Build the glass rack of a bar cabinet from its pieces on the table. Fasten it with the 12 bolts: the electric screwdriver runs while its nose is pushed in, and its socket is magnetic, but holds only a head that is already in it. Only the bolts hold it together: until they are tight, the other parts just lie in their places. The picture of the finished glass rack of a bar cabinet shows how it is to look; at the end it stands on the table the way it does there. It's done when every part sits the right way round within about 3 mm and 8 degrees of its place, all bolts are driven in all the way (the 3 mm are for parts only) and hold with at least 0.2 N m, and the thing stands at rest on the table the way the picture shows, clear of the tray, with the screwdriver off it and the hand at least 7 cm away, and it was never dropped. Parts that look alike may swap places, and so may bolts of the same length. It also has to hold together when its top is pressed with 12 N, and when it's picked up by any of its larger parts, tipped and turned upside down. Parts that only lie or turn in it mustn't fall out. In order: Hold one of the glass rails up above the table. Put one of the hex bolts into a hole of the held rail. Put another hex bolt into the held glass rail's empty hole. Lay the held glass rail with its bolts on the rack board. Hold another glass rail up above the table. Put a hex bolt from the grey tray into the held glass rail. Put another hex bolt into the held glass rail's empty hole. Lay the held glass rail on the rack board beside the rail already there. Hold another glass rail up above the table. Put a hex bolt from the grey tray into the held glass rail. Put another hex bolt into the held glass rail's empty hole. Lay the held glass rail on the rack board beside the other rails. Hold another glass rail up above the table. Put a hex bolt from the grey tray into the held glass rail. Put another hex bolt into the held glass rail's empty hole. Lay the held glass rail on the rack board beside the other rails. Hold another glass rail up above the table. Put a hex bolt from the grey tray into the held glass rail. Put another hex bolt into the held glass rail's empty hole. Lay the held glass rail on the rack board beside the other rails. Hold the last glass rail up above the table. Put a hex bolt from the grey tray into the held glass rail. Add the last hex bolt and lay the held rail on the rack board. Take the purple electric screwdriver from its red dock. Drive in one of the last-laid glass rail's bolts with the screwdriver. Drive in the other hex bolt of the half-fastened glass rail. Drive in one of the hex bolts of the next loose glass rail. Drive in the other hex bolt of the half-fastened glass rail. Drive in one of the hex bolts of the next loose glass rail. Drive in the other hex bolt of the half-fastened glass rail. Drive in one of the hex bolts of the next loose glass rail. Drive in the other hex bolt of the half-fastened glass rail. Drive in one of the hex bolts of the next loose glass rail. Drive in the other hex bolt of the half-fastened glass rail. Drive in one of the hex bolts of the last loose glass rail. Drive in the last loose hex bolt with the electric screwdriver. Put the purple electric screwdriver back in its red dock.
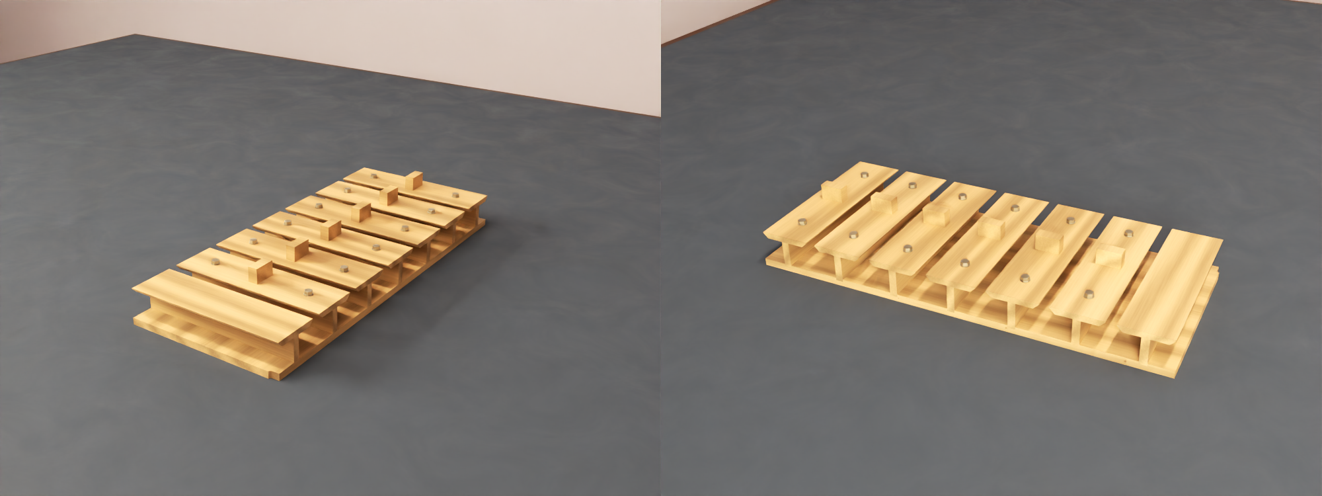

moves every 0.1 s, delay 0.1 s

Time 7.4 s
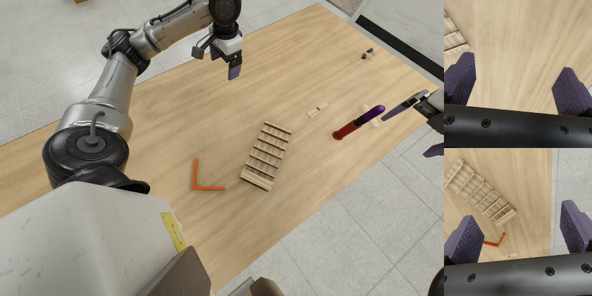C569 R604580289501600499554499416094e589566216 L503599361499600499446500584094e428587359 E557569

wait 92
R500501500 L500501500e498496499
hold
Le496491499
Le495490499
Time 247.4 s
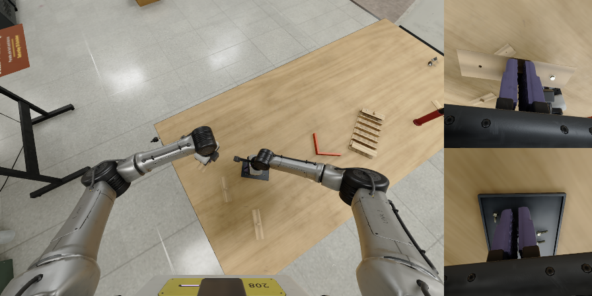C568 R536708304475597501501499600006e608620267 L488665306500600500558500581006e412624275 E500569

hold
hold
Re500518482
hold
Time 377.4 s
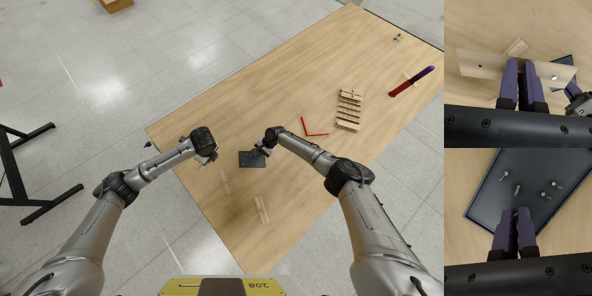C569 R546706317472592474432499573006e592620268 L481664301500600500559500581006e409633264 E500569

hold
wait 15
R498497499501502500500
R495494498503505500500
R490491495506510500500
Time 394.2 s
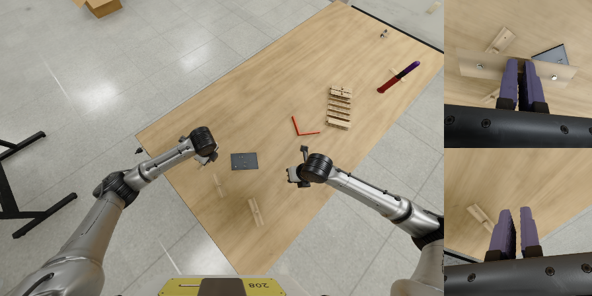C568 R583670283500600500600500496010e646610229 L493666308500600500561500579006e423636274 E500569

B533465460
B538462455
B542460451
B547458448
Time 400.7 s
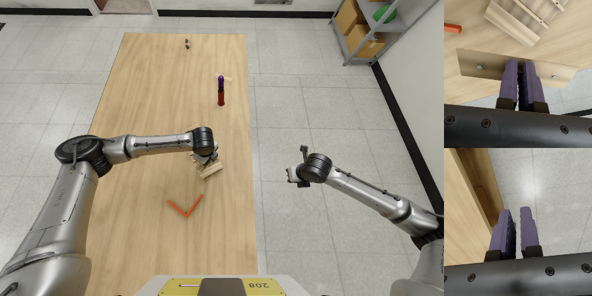C568 R579668283501600501600499500010e642608232 L489664304500600500557500582006e410603285 E500569

hold
hold
hold
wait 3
L499501502500496500500
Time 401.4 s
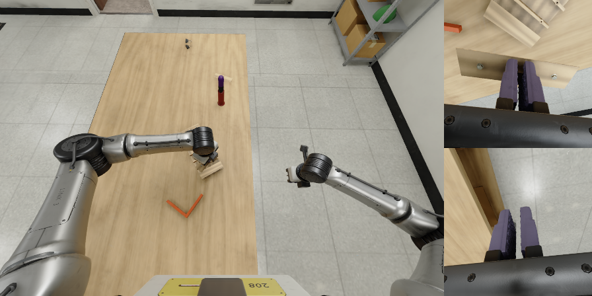C568 R579668283501600500600499500010e642608232 L489664304500600500557500582006e410603285 E500569

L498503504500491500500
L495506508500482500500
L492509512500474500500
L490512517500465500500e498508495
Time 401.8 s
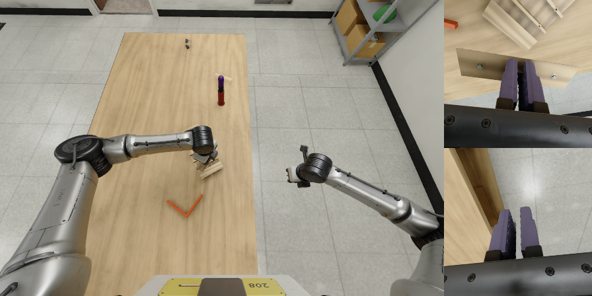C568 R579668283501600500600499500010e642608232 L488666306500600500541500591006e410605284 E500569

L489515520500459500500
L488516522500456500500
L488516521500455500500
L487515521500455500500
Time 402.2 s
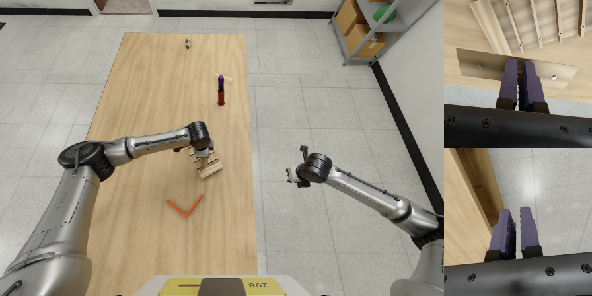C568 R579668283501600501600499500010e642608232 L483672315500600499482500598006e410610281 E500569

L487515521500455500500
L487516521500455500500e504510495
L488516521501455500500
L488516521501455500500
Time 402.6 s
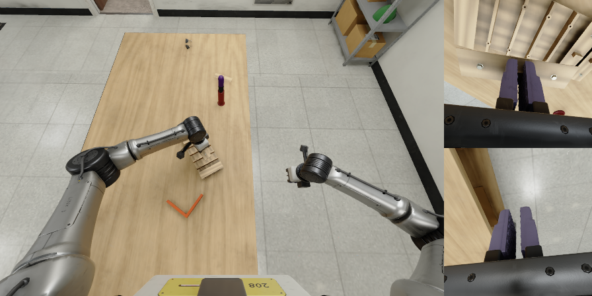C568 R579668283501600501600499500010e642608232 L477679324500600499425501566006e411615278 E500569

L488517520500455500500
L488516521500455500500
L488515522500455500500
L489516520500458500500e513507500
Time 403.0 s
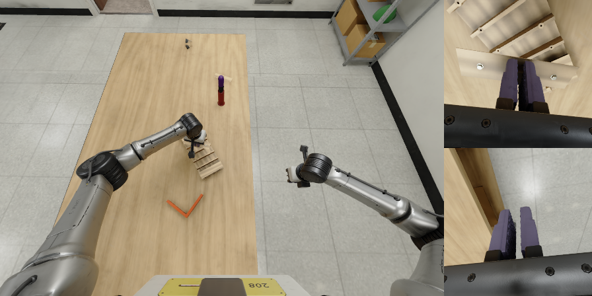C568 R579668282501600500600499500010e642608232 L471686333500600499400500506006e416620277 E500569

L491518516500462500500
L493517513501471501500
L495516510501480501500
L497513506500488500500
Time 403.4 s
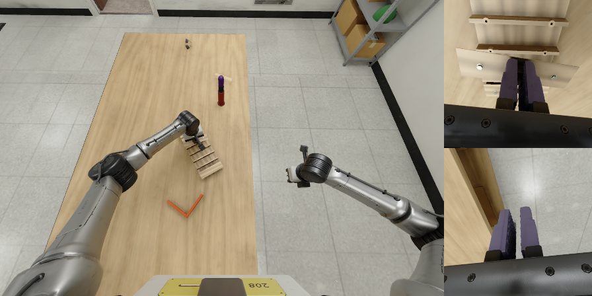C568 R579668282501600500600499500010e642608232 L468693339500600499409500458006e422623277 E500569

L499509502
L500505500
hold
hold
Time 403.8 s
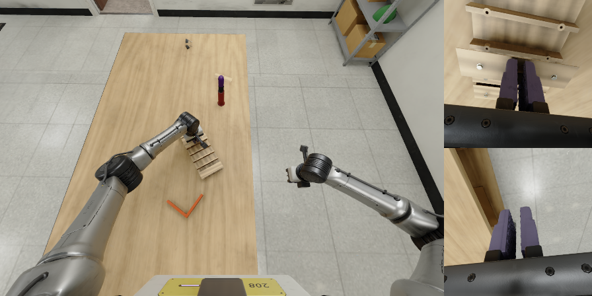C568 R579668282501600500600499500010e642608232 L467697340501600499413500451006e424624277 E500569

hold
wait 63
L500504500
L500509500501499501500
L500512500
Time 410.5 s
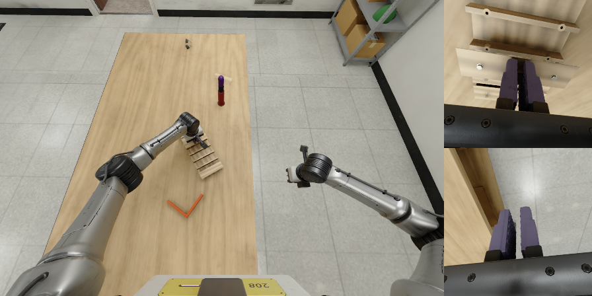C568 R579668283501600501600499500010e642608232 L467698340500600499413500451006e424625276 E500569

L500513500500500501500
L500510500500500501500
L501506500
L500503500
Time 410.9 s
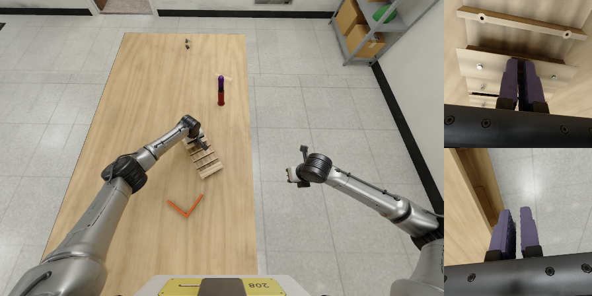C568 R579668283501600501600499500010e642608232 L467702340499600499413499451006e427626276 E500569

hold
hold
hold
hold
Le504507494
